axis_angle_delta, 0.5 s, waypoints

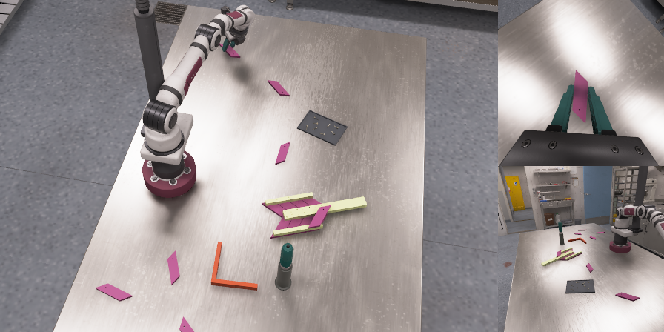R 58 616 25, -31 31 -90, 70 71 0, 27. Camera 445 -1022 1514, -11 59 -80, 98 19 1

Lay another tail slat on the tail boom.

position: 8.7 -15.9 2.7; rotation: -0.05 -0.12 0.99 4.7; gripper: 2.2
